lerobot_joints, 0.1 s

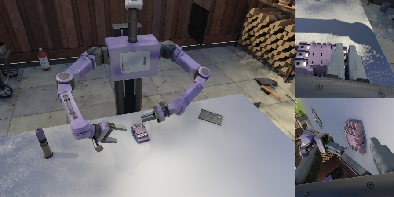R joints 87 45 85 60 0 -99 -146, 590 -203 140, -16 82 -54, -3 -55 -83, 86. L joints 62 44 97 100 128 47 -93, 452 -31 79, -12 -94 -31, -99 12 3, 10. Torso joints 658. Base. Camera 1320 -309 958, -74 25 -62, 29 96 4
{"right_j1.pos": 86.7, "right_j2.pos": 45.1, "right_j3.pos": 84.7, "right_j4.pos": 59.8, "right_j5.pos": 0.2, "right_j6.pos": -99.4, "right_j7.pos": -146.3, "right_grip.pos": 91, "left_j1.pos": 61.8, "left_j2.pos": 43.5, "left_j3.pos": 96.8, "left_j4.pos": 99.6, "left_j5.pos": 128.3, "left_j6.pos": 47.1, "left_j7.pos": -93.3, "left_grip.pos": 11, "t1.pos": 658.1, "forward.pos": 0.0, "left.pos": 0.0, "turn_left.pos": 0.0}

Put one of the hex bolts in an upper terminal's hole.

{"right_j1.pos": 86.7, "right_j2.pos": 45.1, "right_j3.pos": 84.7, "right_j4.pos": 59.8, "right_j5.pos": 0.2, "right_j6.pos": -99.4, "right_j7.pos": -146.3, "right_grip.pos": 91, "left_j1.pos": 58.6, "left_j2.pos": 41.3, "left_j3.pos": 98.2, "left_j4.pos": 97.4, "left_j5.pos": 129.4, "left_j6.pos": 46.6, "left_j7.pos": -98.0, "left_grip.pos": 0, "t1.pos": 658.2, "forward.pos": 0.0, "left.pos": 0.0, "turn_left.pos": 0.0}
